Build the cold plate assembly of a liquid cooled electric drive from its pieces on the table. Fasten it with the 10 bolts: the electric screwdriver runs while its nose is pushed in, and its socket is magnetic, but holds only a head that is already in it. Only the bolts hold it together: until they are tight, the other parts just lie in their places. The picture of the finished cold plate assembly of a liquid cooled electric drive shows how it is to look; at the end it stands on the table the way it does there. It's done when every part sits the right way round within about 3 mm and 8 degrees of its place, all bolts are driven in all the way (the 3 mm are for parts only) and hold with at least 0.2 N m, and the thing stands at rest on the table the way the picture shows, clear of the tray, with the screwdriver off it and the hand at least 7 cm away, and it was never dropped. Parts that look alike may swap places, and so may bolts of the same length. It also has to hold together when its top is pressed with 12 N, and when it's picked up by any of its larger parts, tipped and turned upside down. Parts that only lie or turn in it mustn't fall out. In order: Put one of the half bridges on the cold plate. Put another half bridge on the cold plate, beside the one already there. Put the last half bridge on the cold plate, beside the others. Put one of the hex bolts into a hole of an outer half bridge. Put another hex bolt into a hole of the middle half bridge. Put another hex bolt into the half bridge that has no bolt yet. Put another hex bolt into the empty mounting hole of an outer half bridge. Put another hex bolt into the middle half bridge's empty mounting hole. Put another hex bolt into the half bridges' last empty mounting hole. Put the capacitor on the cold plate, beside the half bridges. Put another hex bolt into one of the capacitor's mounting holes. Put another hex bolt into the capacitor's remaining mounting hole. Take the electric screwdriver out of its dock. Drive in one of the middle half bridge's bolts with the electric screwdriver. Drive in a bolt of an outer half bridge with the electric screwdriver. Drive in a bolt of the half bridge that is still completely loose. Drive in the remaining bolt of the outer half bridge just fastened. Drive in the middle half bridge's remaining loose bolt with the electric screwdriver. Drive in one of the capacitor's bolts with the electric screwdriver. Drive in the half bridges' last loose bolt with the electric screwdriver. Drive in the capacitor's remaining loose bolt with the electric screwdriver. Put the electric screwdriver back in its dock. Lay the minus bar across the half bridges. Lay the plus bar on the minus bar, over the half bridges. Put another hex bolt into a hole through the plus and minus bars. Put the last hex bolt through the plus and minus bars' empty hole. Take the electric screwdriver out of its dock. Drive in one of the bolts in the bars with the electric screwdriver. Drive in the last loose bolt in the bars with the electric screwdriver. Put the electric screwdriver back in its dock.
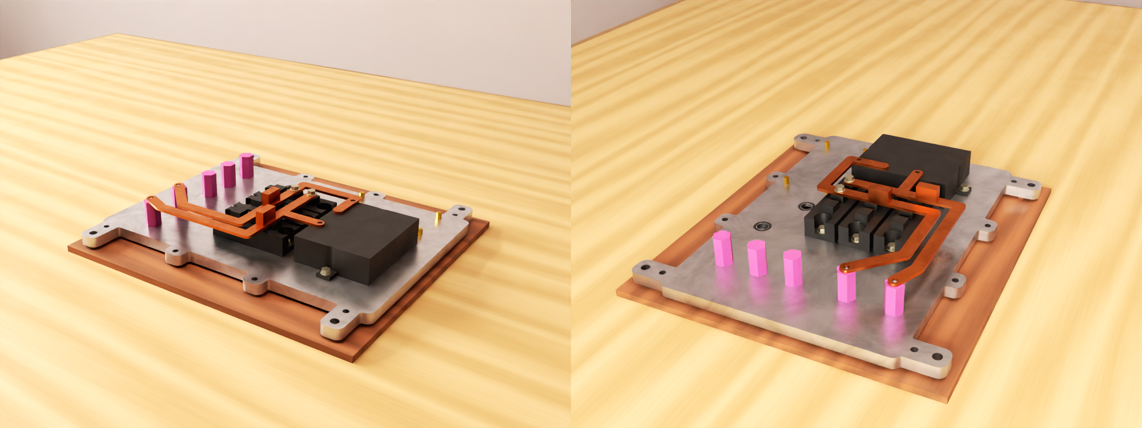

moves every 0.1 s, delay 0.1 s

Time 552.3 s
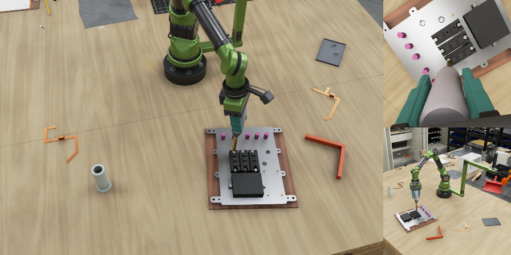C553 R536712415516598494467500406040e489634483

R500504500
R500503500
R500502500
hold
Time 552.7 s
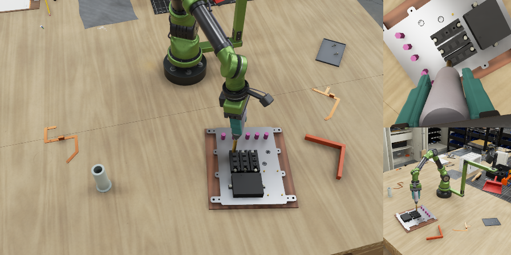C553 R536714414516598494467500406040e489634482

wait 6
R500500500
R500501500
R500502500
R500503500
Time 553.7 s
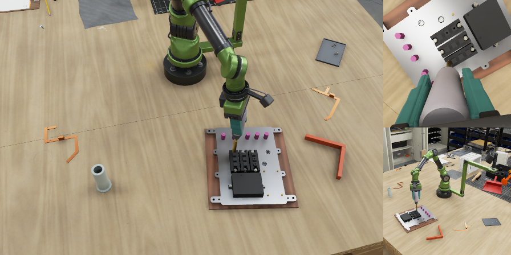C553 R536715414517598494467500406040e489634482

R500505500
R499506500
R499506500
R499506500
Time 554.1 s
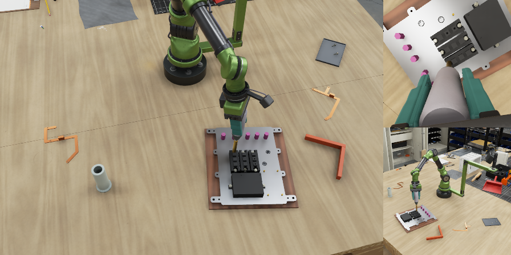C553 R537715414517598494467500406040e489634481

R499506500
R499506500
hold
R499507500
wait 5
R499508500
hold
hold
hold
hold
R499509500
Re496503496
hold
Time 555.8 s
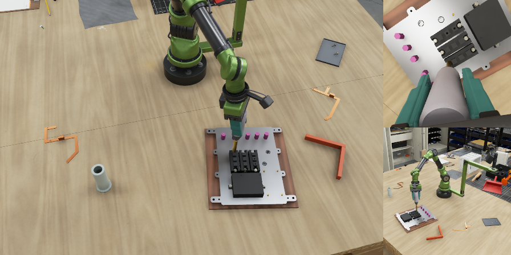C553 R537716414517598494467500406040e488635481

R499499501e502498503
hold
hold
hold
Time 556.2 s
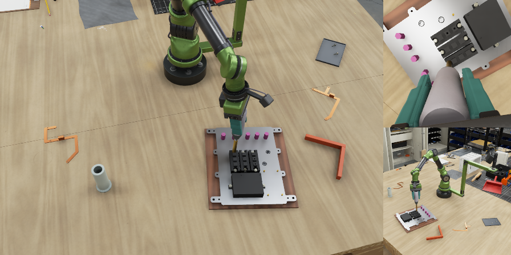C553 R537715415517598494467500406040e489634482

hold
hold
hold
R499502501
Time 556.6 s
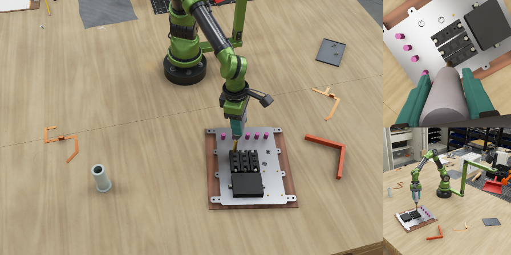C553 R537715415517598494467500406040e489634482

R498501502
R498498501
R499492501
R502485501
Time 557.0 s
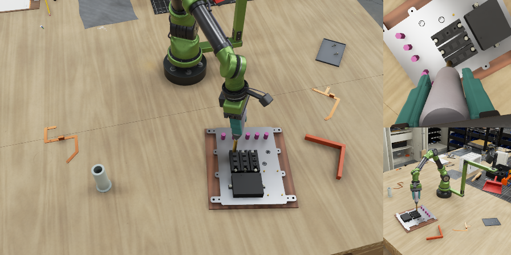C553 R536715415517598494467500406040e489634482

R509485500
R515491500
R516498500
R514502501
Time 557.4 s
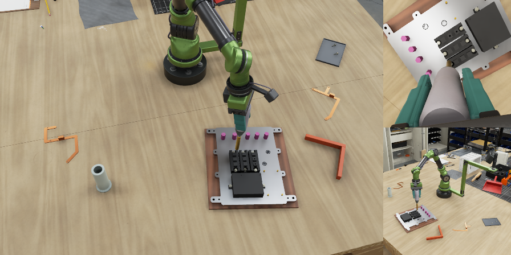C553 R540710415516598494467500406040e491634482

R508502500
R503500500
hold
hold
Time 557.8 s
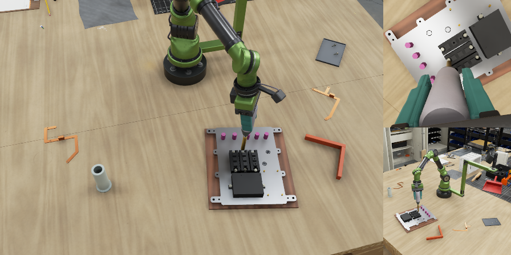C553 R543711415516598494467500406040e492634481

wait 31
R501499500
R502501499
R502503499
R501504499
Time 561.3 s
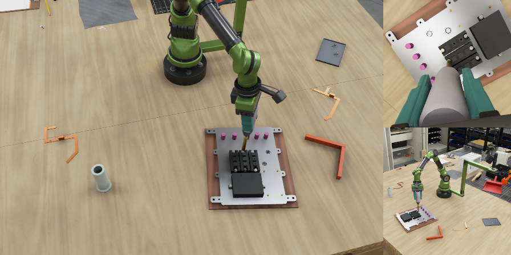C553 R544711415516598494467500406040e492635481

R500505500
R500505500
R500503500
R499501499
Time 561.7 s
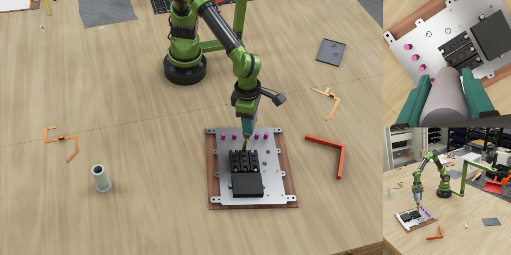C553 R544714415516598494467500406040e492635480

R499501499
hold
hold
hold
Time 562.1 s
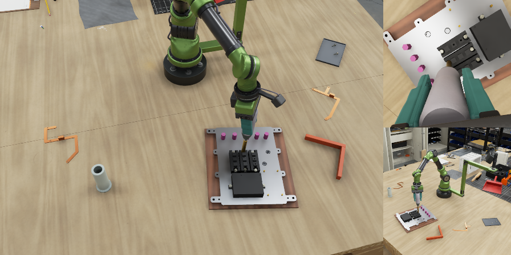C553 R544715415516598494467500406040e492635479

hold
hold
hold
R500500501
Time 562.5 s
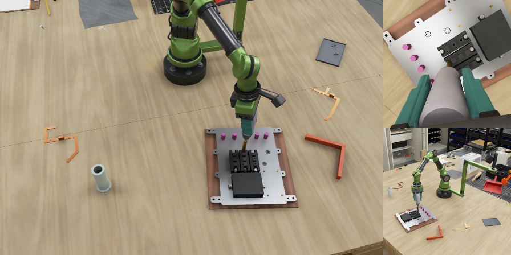C553 R544715415516598494467500406040e492635479

R500501501
R500502501
R500504501
R500505500
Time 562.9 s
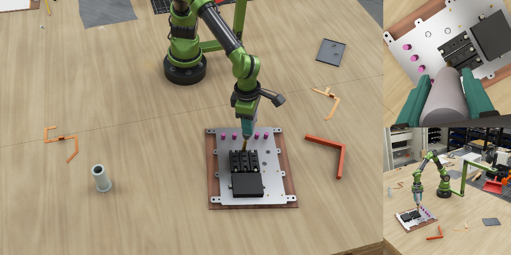C553 R544715415516598494467499406040e492635480

R500506500
R500506500
R500507500
hold
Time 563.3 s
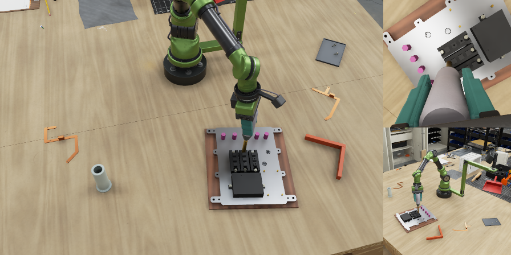C553 R544716415516598494467500406040e492636479

R500505500
hold
hold
hold
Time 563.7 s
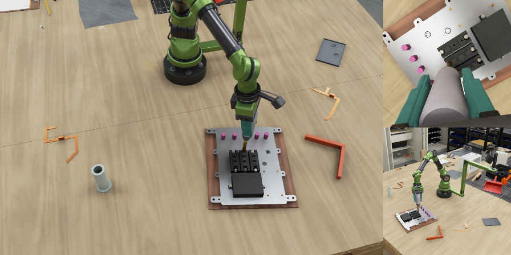C553 R544716415516598494466500406040e492636479

R499505501
hold
R500504500
hold
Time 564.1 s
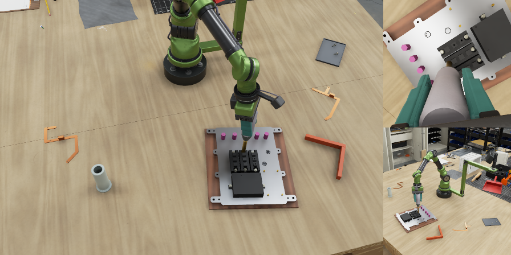C553 R544717415517598494467500406040e492635479

R500505500
hold
hold
hold
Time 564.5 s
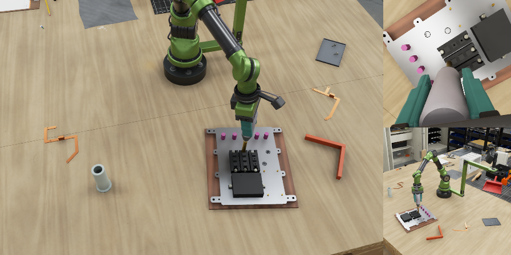C553 R544717415516598494467500406040e492636479

R500505500
hold
hold
hold
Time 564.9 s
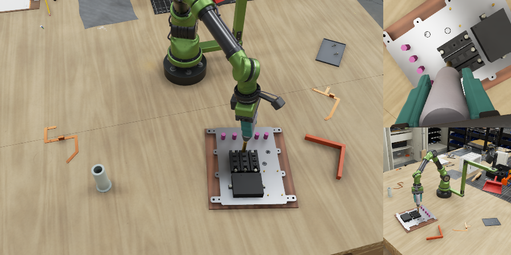C553 R544717415516598494467500406040e492636479

hold
hold
R499505500
hold
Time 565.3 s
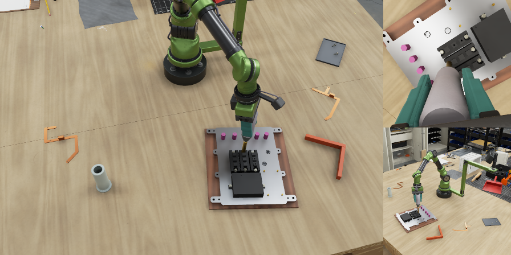C553 R544717415516598494467500406040e492636479

hold
R500505500
hold
hold
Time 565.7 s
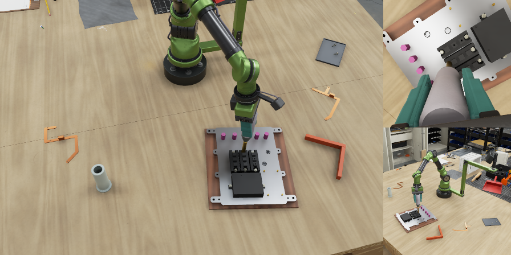C553 R544718415516598494467500406040e492636478

hold
hold
hold
hold
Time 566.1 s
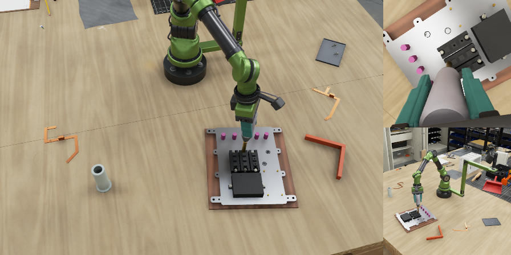C553 R544718415517598494467500406040e492636478

R500504500
hold
hold
hold
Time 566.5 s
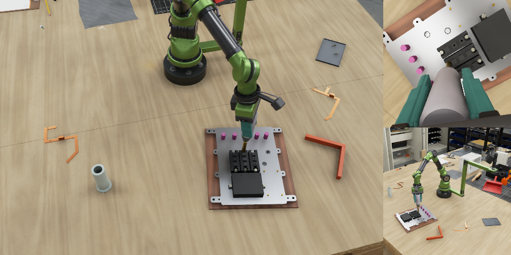C553 R544718415516598494467500406040e492636478

hold
hold
hold
hold
hold
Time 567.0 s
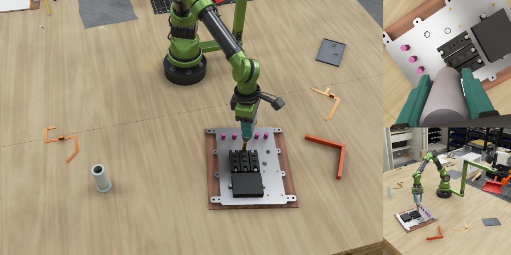C553 R544718415516598494467500406040e492636478

hold
R500503500
R499500500
R500494501
R500488501
R503481501
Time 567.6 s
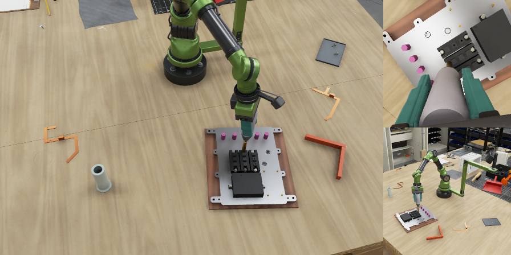C553 R544715415517598494467500406040e492635480

R506477500
R512485499
R516496500
R515502500e503505492
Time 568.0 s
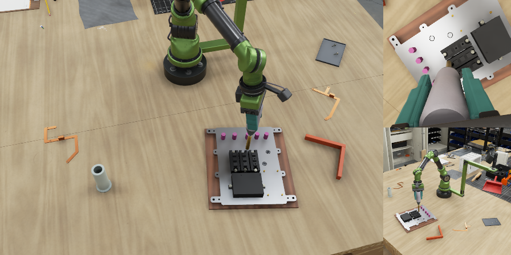C553 R548709415516598494467500406040e494635480

R512502500
R506501500
hold
R500499500
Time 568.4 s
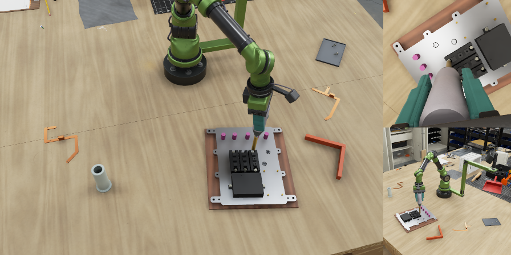C553 R552711415516598494467500406040e495636478

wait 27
R500500500
R500501500
R500503500
R500505500
R500506500
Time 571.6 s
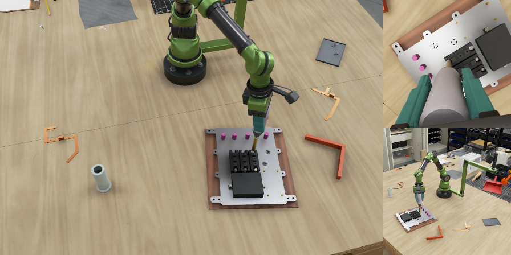C553 R552712415516598494467500406040e495637477

R500504500
R500503500
R500502500
R500501500
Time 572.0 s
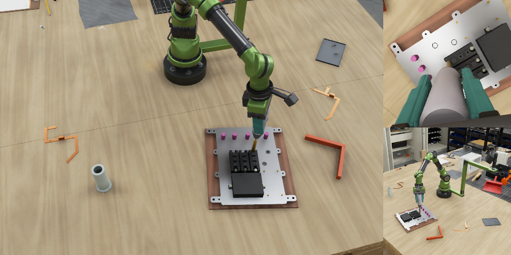C553 R552714415516598494467500406040e495637477

hold
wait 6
R500500500
R500502500
R500503500
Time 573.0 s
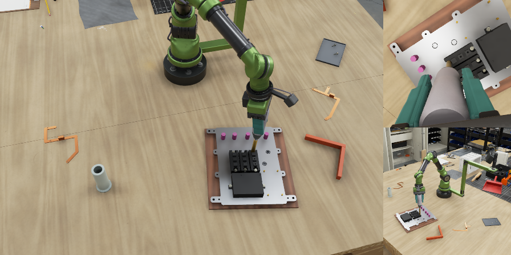C553 R552715415516598494467500406040e495637476

R500504500
R500505500
R499505500
R499506500
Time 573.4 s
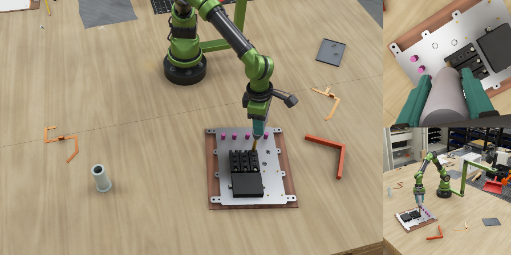C553 R552715415516598494467500406040e495637476

R499506500
R500505501
hold
R500504500
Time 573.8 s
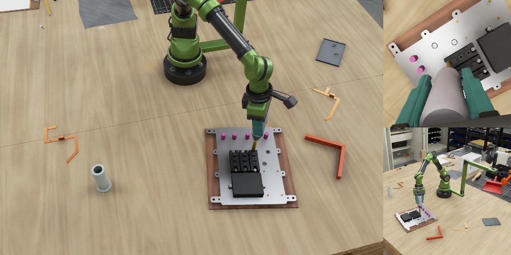C553 R552716415516598494467500406040e495637476

hold
hold
R500504500
hold
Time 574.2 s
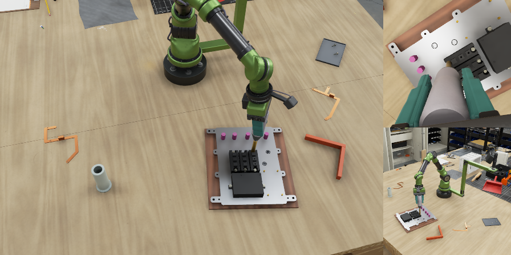C553 R552716415516598494467500406040e495637476

R500504500
hold
R499504500
R500505500
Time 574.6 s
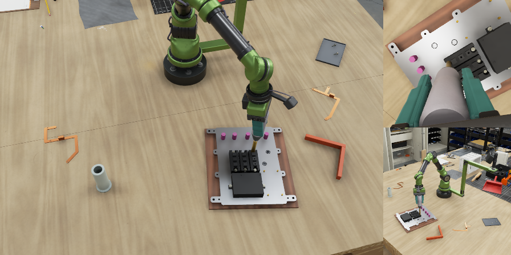C553 R552717415516599494467500406040e495637476

hold
hold
hold
hold
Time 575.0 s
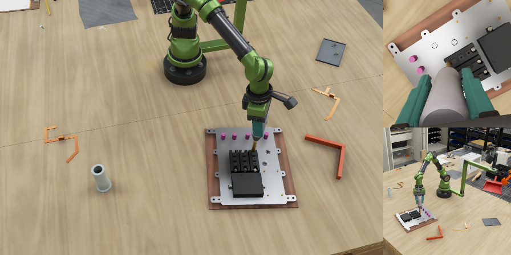C553 R552717415516599494467500406040e495637476

hold
hold
R500504500
hold
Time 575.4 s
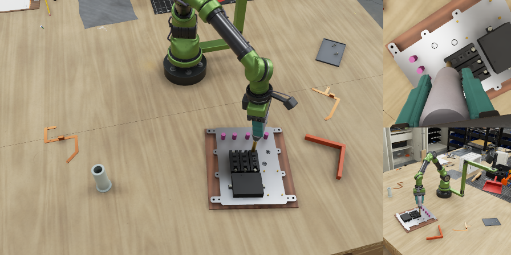C553 R552717415516599494467500406040e495637476

hold
R500504500
hold
hold
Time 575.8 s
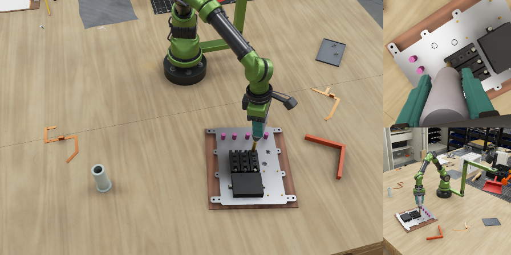C553 R552717415516599494467500406040e495638476

R500504500
hold
hold
hold
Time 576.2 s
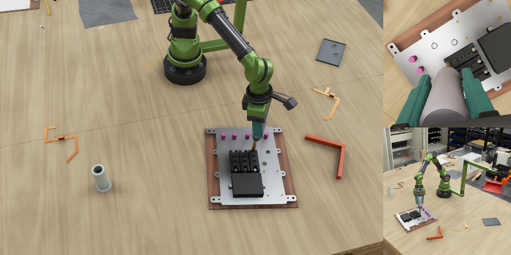C553 R552718415516599494467500406040e495638476

hold
hold
R499504501
hold
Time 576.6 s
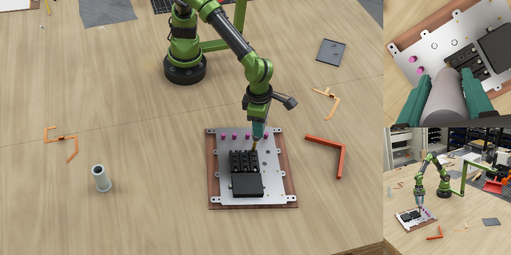C553 R552718415516598494467500406040e495637476

hold
hold
hold
hold
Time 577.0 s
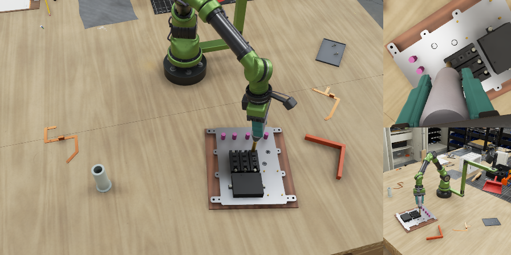C553 R552718415516598494467499406040e495637476

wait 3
R500503500
R500501500
R499497500
R499491501
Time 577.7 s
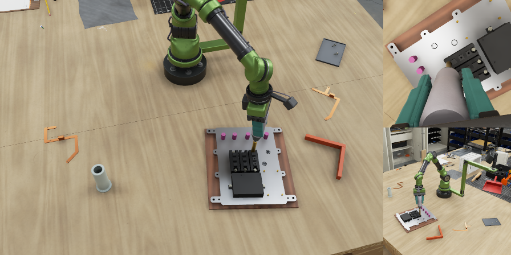C553 R552717415516598494467500406040e495637476

R498484500
R497475498
R493479492
R488489486
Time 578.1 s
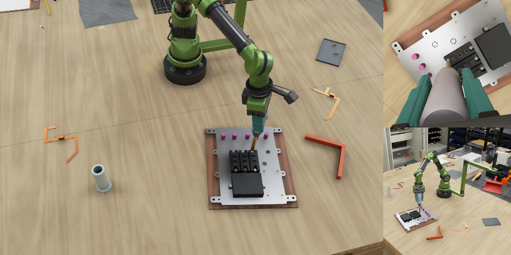C553 R550709413516598494467500406040e495636478

R484498481
R481501478
R479502477e491509487
R479503477
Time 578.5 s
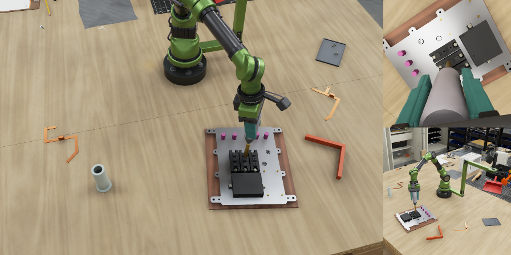C553 R544709406516598494467500406040e494638475

R483503481
R487502486
R493500493
hold
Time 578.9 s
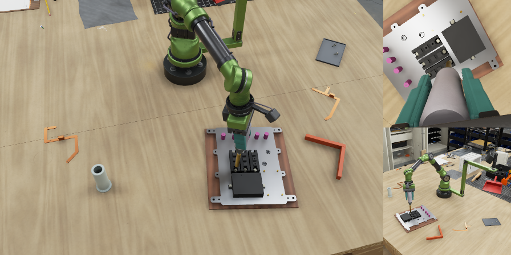C553 R537711399516598494467500406040e491642470

hold
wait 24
R500500499
R500502499
R500503499
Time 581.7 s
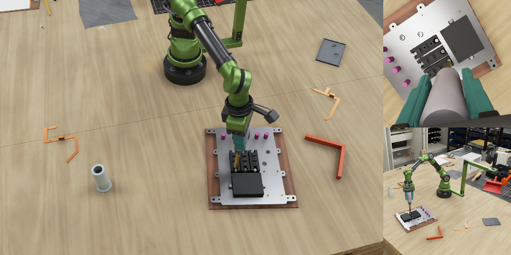C553 R537711398516598494467500406040e491642469

R500505499
R500506499
R500505500
R500503500
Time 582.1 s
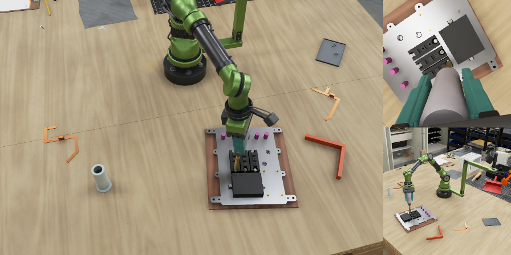C553 R537713398516598494467500406040e491643469

R500501500
R500500500
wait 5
R500499500
R500500500
R500501500
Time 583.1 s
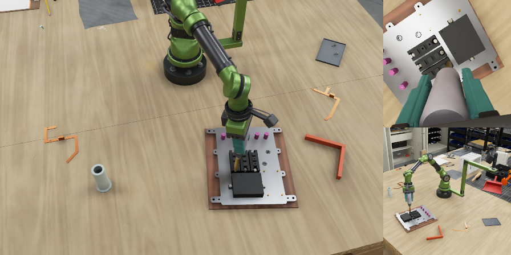C553 R537714398516598494467500406040e491643468

R500502500
R500502500
R500504500
R499505500
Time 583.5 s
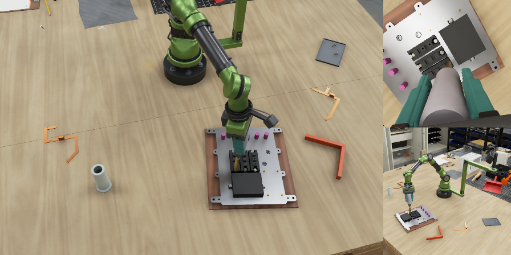C553 R537715398516598494467500406040e491643468

R499505500
R500506499
hold
R500504500
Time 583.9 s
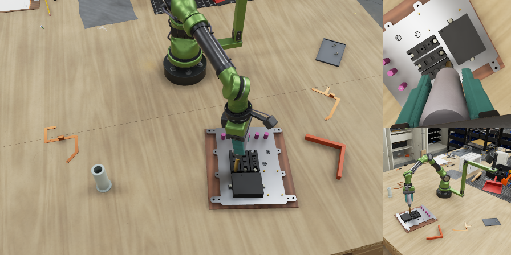C553 R537716398516598494467500406040e491643468

hold
hold
R500504500
hold
